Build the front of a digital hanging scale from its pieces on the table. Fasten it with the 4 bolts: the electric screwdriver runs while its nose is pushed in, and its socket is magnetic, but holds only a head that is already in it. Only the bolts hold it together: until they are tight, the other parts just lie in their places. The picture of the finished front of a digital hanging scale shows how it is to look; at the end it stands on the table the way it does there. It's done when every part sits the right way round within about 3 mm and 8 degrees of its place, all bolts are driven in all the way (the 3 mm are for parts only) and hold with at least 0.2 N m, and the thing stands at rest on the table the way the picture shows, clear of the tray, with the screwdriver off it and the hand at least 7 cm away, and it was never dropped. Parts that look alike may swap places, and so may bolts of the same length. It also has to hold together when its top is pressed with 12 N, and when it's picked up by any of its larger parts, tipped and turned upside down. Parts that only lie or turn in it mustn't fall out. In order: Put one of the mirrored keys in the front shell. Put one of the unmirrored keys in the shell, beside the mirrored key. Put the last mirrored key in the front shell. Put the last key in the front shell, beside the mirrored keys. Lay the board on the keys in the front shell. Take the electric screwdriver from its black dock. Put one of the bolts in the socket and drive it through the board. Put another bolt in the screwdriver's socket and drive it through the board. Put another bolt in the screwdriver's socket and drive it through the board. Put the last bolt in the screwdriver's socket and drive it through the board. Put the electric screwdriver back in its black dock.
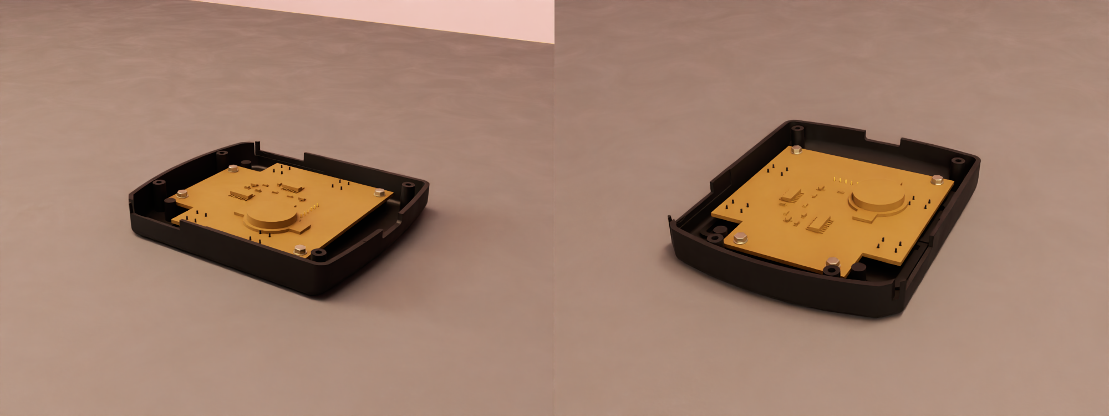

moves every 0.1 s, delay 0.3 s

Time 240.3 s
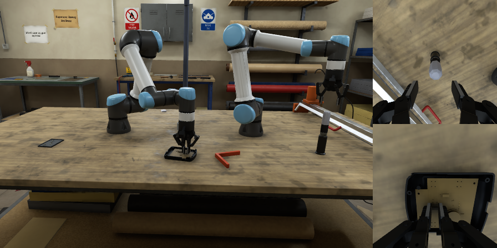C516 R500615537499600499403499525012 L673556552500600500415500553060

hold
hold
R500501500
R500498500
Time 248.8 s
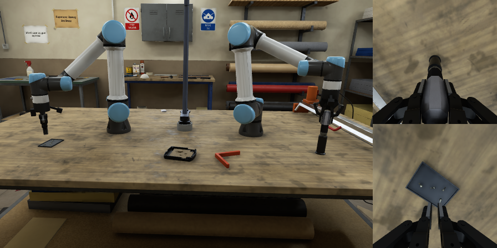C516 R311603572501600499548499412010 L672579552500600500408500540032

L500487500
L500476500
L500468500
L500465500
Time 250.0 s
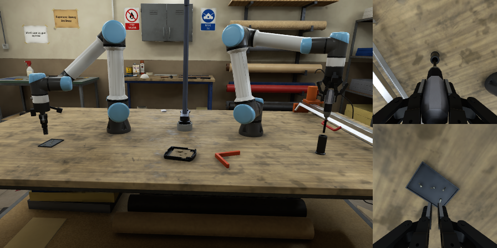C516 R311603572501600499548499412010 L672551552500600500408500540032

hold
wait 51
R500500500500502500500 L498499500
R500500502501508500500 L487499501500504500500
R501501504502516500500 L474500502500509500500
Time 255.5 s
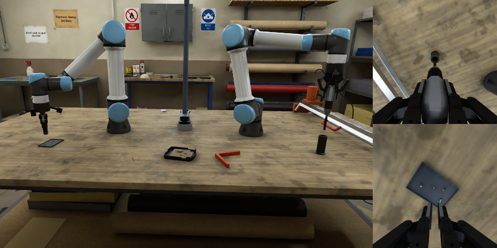C516 R311603572501600499548499412010 L672549552500600500408500540032

R502502505502524499500 L462501503500513500500
R502502507503530499500 L455501504500516500500
R502503508504533500500 L450500504500518500500
R502503508504534500500 L448500503500518501500
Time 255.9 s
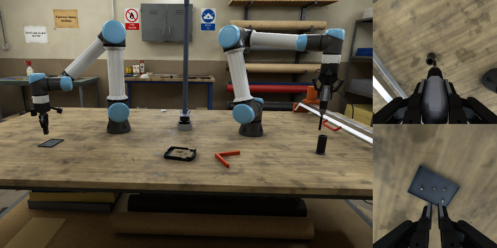C516 R311603573501600501532500405010 L665549552500600500412500548032

R503503508504534500500 L448500501500518501500
R502503508504534501500 L448501498500518501500
R502503507505533502500 L450502493500517501500
R502503507505534502500 L450502490500518501500
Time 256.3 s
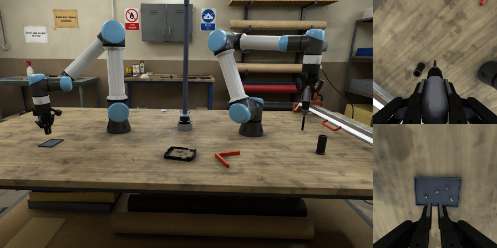C516 R312605576503600505488505401010 L645550553500600500426500567032

R502503507505534502500 L451502490500518501500
R503503508505533502500 L450501491500517501500
R503503508505533503500 L449500494500516501500
R503503508506533503500 L450500498499516501500
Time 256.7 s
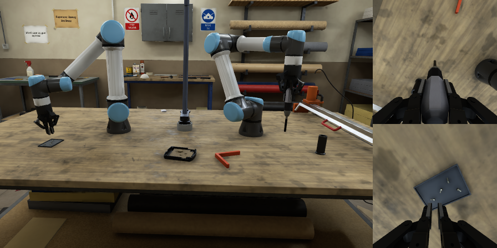C516 R313606580506599510435511425010 L620551550500600500450500587032

R502503508506534504500 L449500502499516501500
R502502508506534505500 L448500505500516501500
R502503508506533505500 L448500509500516501500
R503503508506532504500 L449501512500517501500
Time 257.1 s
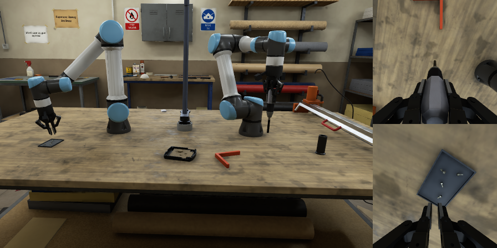C516 R314607583508598515406513467010 L598552548500600500474500596032

R503503507506529504500 L449501516500517501500
R502502506505524504500 L449502518500518501500
R501501504504517503500 L451503517500518501500
R500501503503512502500 L450504515500518502500
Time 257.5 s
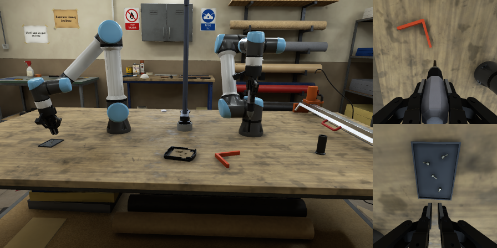C516 R315609587511597520402507518010 L575553552501600500499500600032

R500500501501506501500 L449503510500518502500
R500500500500502501500 L447502506501518501500
R500500500 L448501503501517501500
L448500502500517501500
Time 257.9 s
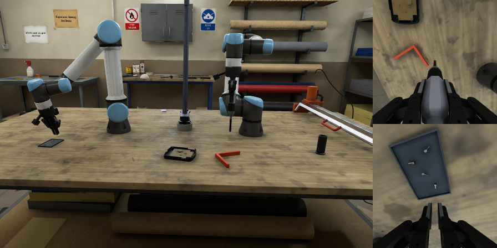C516 R315609589512597523409502541010 L553555559500600500526500597032

L449500502500518501500
L449500502500518501500
L448501503500517502500
L447502504500517502500
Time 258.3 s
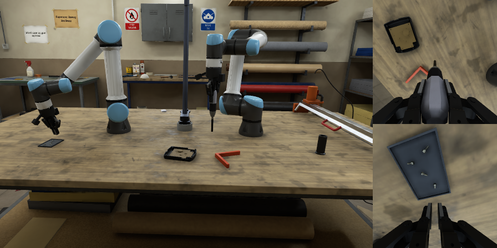C516 R315609589511597522409501541010 L530555560501600500551499586032

L447502503501518501500
L449502503501517501500
L454501503500515501500
L460500502500513501500
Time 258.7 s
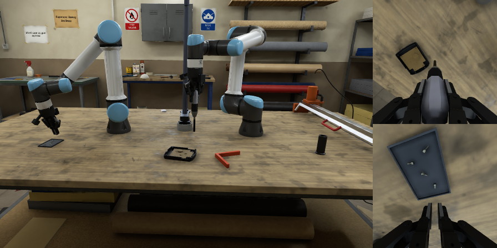C516 R315609589511597522409501541010 L507556562500600500572499569032

L469500501500511501500
L480501500500507501500
L491500499500503501500
L497499499
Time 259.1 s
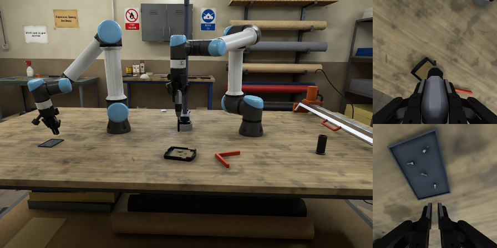C516 R315609589511597522409501541010 L488557563501600501586499551032

hold
hold
hold
hold
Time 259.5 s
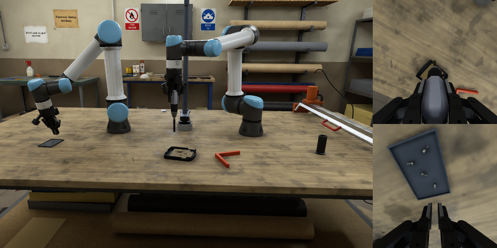C516 R315609589511597522409501541010 L484557563500600501588500547032

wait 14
R500502499
R498507495500498500500
R496510492500497500500
R495510493500497500500
R496509495500498500500
R498508497
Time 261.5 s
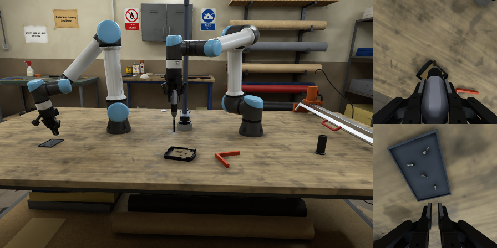C516 R315611588511597522408501540010 L484557563500600501588500548032

R500507499
R500505500
R500504500
R500504499
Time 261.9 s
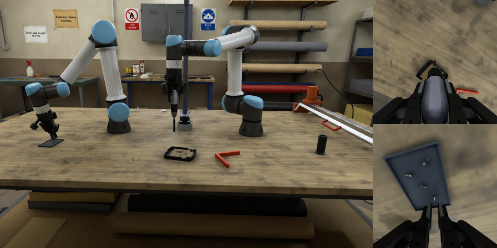C516 R314615585511597523407501537010 L484557563500600501588500548032

R500504499
hold
R500502500500500500503
R500502500500500500503
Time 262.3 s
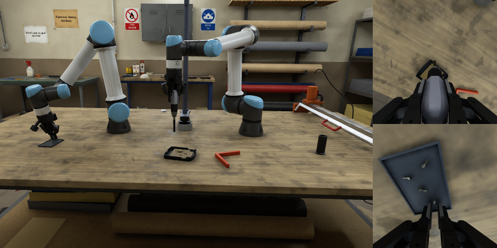C516 R314617585511597523407501538010 L484557563500600501588500548032

R500502500500500500496
hold
hold
hold
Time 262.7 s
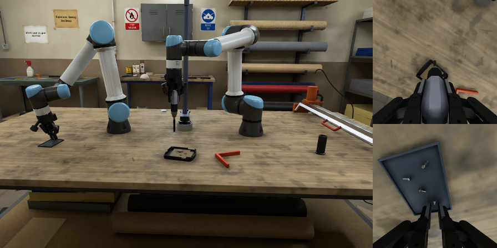C516 R313617585510597523407501538013 L484557563500600501588500548032

R500500500
hold
hold
hold
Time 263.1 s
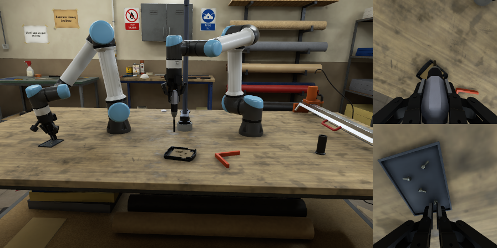C516 R313617585510597523407501538006 L484557563500600501588500548032

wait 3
R500502500
R500503500500500500503
R500503500500500500503
R500503500500500500497
R500501500
R501503500500500500497
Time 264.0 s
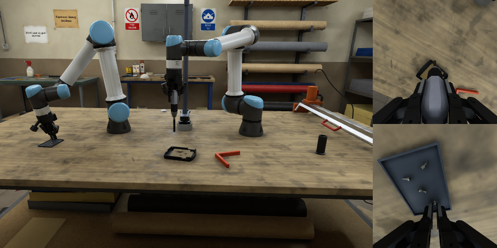C516 R313617585510597523407501538009 L484557563500600501588500548032

hold
hold
hold
R501501500
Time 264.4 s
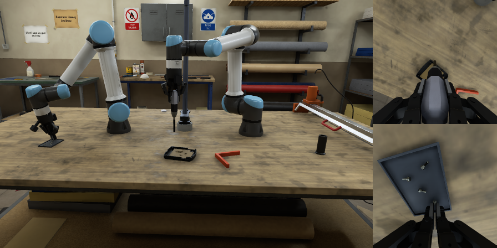C516 R313617585510597523407500538002 L484557563500600501588500548032

R501494500
R500487500
R499484500
R500488500
R500493500
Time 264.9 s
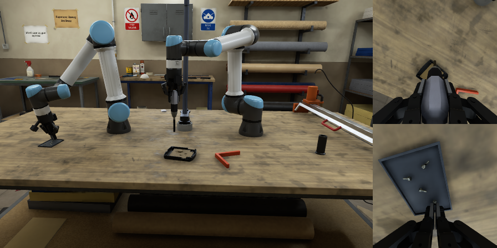C516 R314616585510597523407501538001 L484557563500600501588500548032

R500498500
R500500500500500499500
hold
R500500500
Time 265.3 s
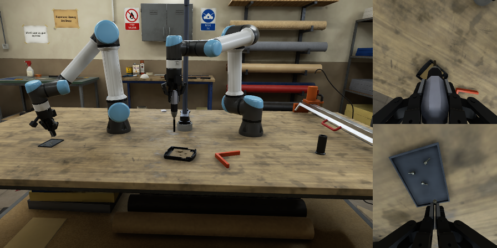C516 R313611585510597523407500537001 L484557563500600501588500548032

hold
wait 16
R505497499499498499500 L495497500
R512493496497494497500 L486495501
R524493492495487494500 L477494502
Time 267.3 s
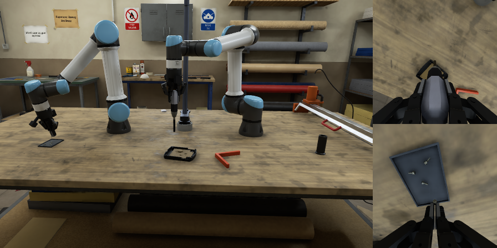C516 R313611585511597523407501537001 L484557563500600501588500548032

R538498488493480490500 L470493503
R544501482491476488500 L474497502
R543501475490474487500 L482505502
R541500470490475487500 L491511501
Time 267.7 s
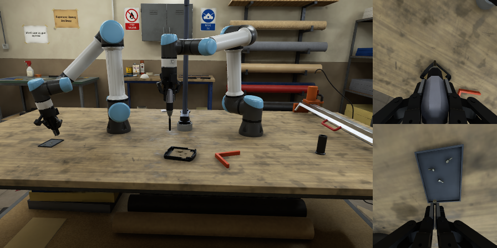C516 R321609582514597519403509523001 L477555563500600501588500548032

R542500467490476487500 L497512500
R543500467491477487500 L500508500
R543500471491479488500 L501503500
R545500475491481489500
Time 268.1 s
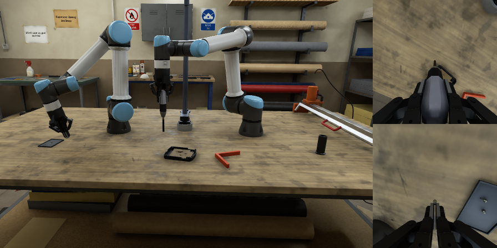C516 R341609572525596513405527483001 L470558564500600501588500547032

R546500479492482489500
R548500482492482489500 L500499500
R549500484492483489500
R549499488493485489500
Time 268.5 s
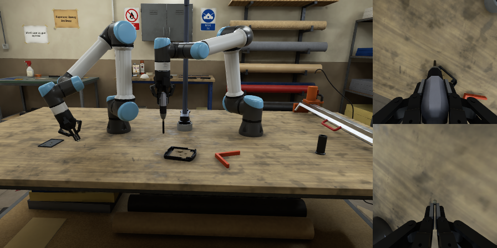C516 R360609560537592512421538451001 L470560564500600501588500548032

R550499491493485490500
R551498494492485490500
R551497497492485489500
R552498501492484488500
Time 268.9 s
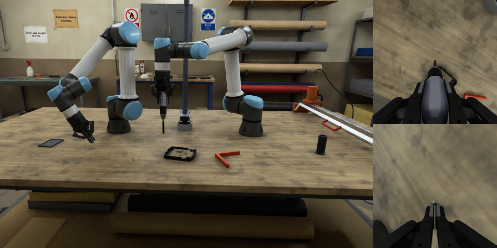C516 R382608555547587514443542430001 L470560564500600501588500548032

R551500504492484488500
R550501507492484488500
R551499511492484487500
R549498513492484487500
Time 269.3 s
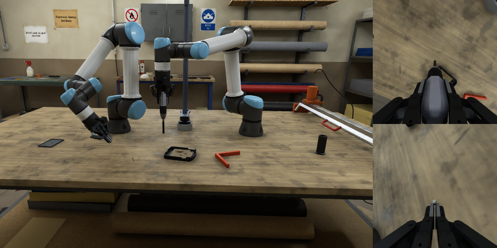C516 R404608555556581517468540414001 L470560564500600501588500548032

R549499514491483486500
R550500512491482485500
R551500509491482484500
R551499504491483483500
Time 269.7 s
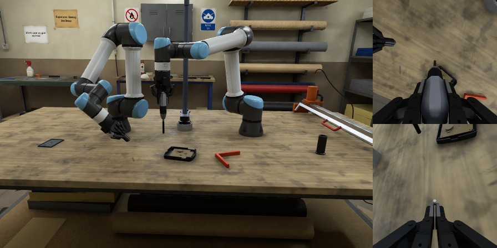C516 R426607560565572523498532405001 L470560564500600501588500548032

R550499499491485484500
R547499496492487486500
R542498494494489487500
R533499494495492490500
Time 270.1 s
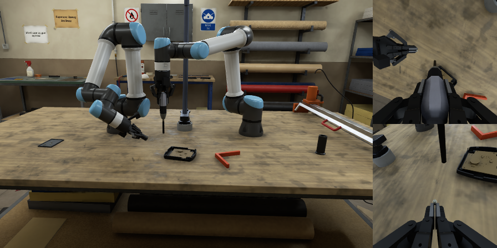C516 R449607563573560533529516406001 L470560564500600501588500548032

R522499495496495493500
R513499497498498495500
hold
R500501499500500499500
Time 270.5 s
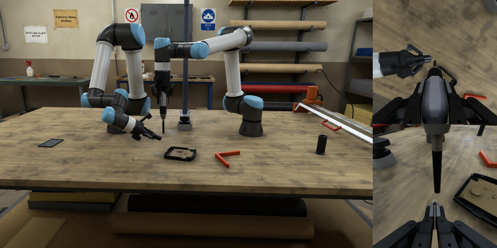C516 R465606562576551540546502411001 L470560564500600501588500548032

hold
R500500500
hold
hold
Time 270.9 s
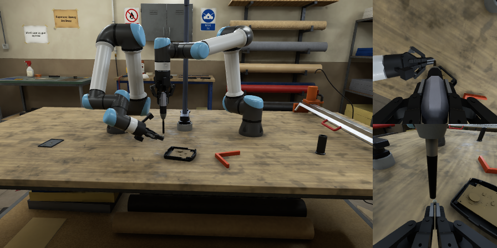C516 R467606561577549541547500412001 L470560564500600501588500548032

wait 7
L500500499
L500502497
L500503497
R500499500 L500503498
hold
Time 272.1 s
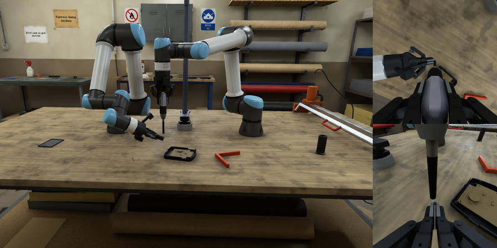C516 R467606561577549541547500412001 L470560564500600501588500548032

L500501500
L500500501
hold
hold
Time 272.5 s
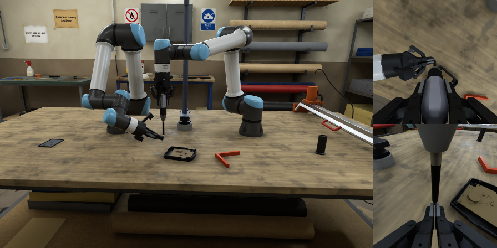C516 R467606561577549541547500412001 L470562563500600501588500548032

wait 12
L500500500
hold
L500500500
L500500500
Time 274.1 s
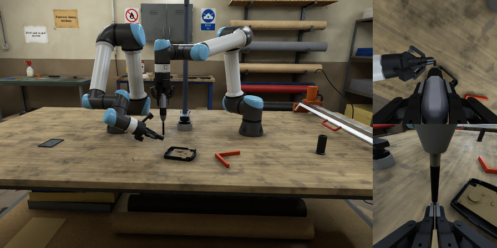C516 R467606561577549541547500412001 L470562563500600501588500548032

hold
L500500500
hold
L500500500
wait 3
L500500500500494500500
L500500500500483500500
L500499500500475500500
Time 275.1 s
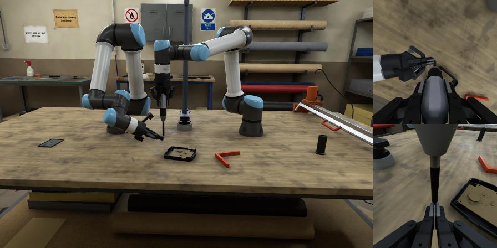C516 R467606561577549541547500412001 L470562563500600501588500548032

L500499500500473500500
L500500500500472500500
L500500500500473500500
L500500500500474500500
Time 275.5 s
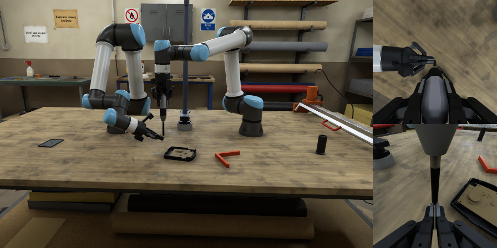C516 R467606561577549541547500412001 L470562563500600501575500566032

L500500500500474500500
L500499500501473500500
L500500500501473500500
L500500500500473500500
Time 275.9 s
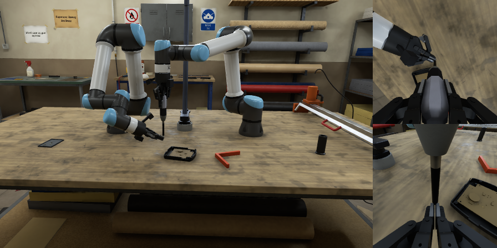C516 R467606561577549541547500412001 L470562563499600500542500591032

L500500501500473500500
L500500500500479500500
L500499500500490500500
hold
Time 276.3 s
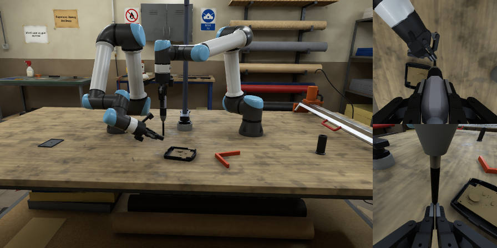C516 R467606561577549541547500412001 L470562563499600500501500600032

hold
hold
hold
hold
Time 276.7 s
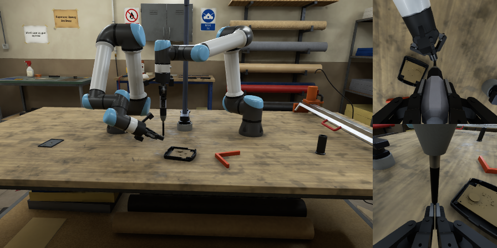C516 R467606561577549541547500412001 L470562563499600500482500598032

hold
L500500500
hold
hold
L500499500
L500498500
L500497500
L500496500
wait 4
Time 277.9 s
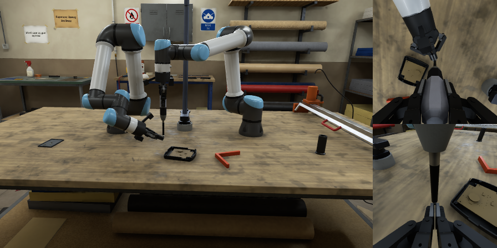C516 R467606561577549541547500412001 L470562563499600500482500598032

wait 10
L501499499501500500500
L502499498501500501500
hold
hold
hold
hold
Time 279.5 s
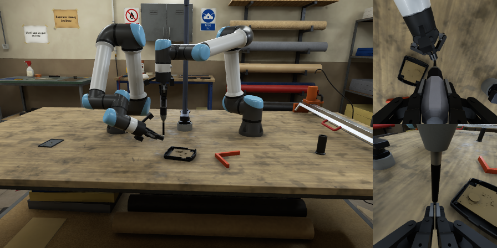C516 R467606561577549541547500412001 L471562562498600501482499598032

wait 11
L500500500
hold
L500500500
L500500500
L500501500
hold
